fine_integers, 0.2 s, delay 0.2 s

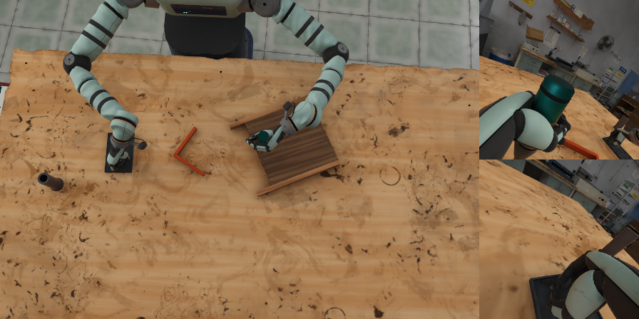R 703 -245 7, 15 15 -98, 69 -72 0, 0, tips 15 33 90, 16 43 92, 6 37 58. L 633 195 165, -10 -96 -27, -100 9 3, 0, tips 15 -43 99, 19 -44 104, 4 -34 99. Base. Camera 1035 175 1466, -25 -1 -97, -5 100 1
70311,-24478,700,-28288,-11299,-3004,0,1478,3258,9029,1588,4349,9156,561,3681,5849,63279,19516,16511,13447,-14400,9762,0,1454,-4347,9876,1928,-4439,10391,414,-3379,9918,0,0,0

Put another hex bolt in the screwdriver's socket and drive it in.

70323,-24480,721,-28298,-11302,-2984,44,1483,3346,8903,1579,4154,9027,554,3679,5834,63282,19463,15921,13381,-14253,9756,0,2600,-5963,8861,1590,-2759,9482,415,-3318,9881,1,1,0
